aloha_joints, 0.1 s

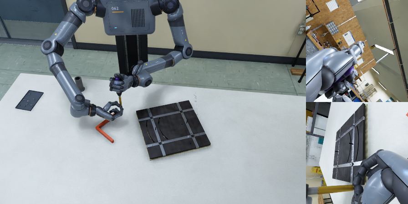R joints 36 49 -54 79 141 -59 21, 489 -62 91, -58 81 6, 65 51 -57, 0, tips 16 40 107, 24 50 109, 6 44 68, -13 42 60. L joints 10 22 -50 110 29 12 81, 480 -116 273, -5 -96 26, -98 0 -22, 0, tips 70 -94 79, 25 -47 84, 6 -36 73, -13 -38 73. Torso joints 659. Base. Camera 1411 43 1087, -69 5 -73, 7 100 0
[0.169, 0.390, -0.868, 1.922, 0.506, 0.207, 1.421, 0.00, 0.070, -0.094, 0.079, 0.025, -0.047, 0.084, 0.006, -0.036, 0.073, -0.013, -0.038, 0.073, 0.631, 0.857, -0.942, 1.381, 2.469, -1.038, 0.368, 0.00, 0.016, 0.040, 0.107, 0.024, 0.050, 0.109, 0.006, 0.044, 0.068, -0.013, 0.042, 0.060, 0.659, 0.000, 0.000, 0.000]

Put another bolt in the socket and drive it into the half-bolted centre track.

[0.164, 0.394, -0.867, 1.931, 0.503, 0.204, 1.419, 0.00, 0.067, -0.095, 0.079, 0.025, -0.046, 0.081, 0.006, -0.038, 0.070, -0.013, -0.038, 0.069, 0.631, 0.859, -0.942, 1.384, 2.469, -1.036, 0.368, 0.00, 0.018, 0.043, 0.106, 0.024, 0.046, 0.107, 0.006, 0.045, 0.068, -0.013, 0.042, 0.060, 0.659, 0.000, 0.000, 0.000]
